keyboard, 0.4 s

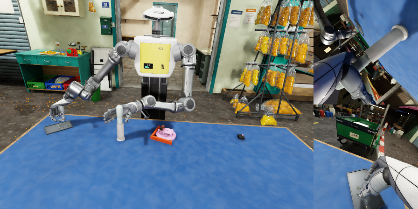R -584 578 917, 1 95 -31, -100 4 6, 0, tips 18 38 122, 19 63 124, 7 47 80, -11 43 71. L -189 473 774, -28 6 -96, 95 -13 -29, 104, tips 9 10 133, 25 -111 135, 6 -112 136, -12 -113 132. Base. Camera 628, 2 43 90, 100 -5 0

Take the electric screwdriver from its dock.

R> x1 L> a2 f1 s6
